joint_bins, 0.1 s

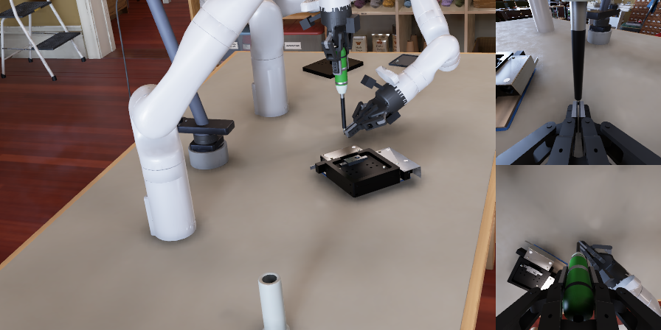R joints 37 45 -51 72 36 79 82, 320 150 217, 2 -1 -100, 19 98 0, 31. L joints -32 81 -54 94 12 69 120, 339 166 33, -68 -57 -47, -65 76 0, 2. Camera 810 -1582 851, -36 82 -44, 93 35 -12

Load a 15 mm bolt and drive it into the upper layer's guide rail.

128 128 128 128 128 128 128 1 128 128 128 128 128 128 128 0
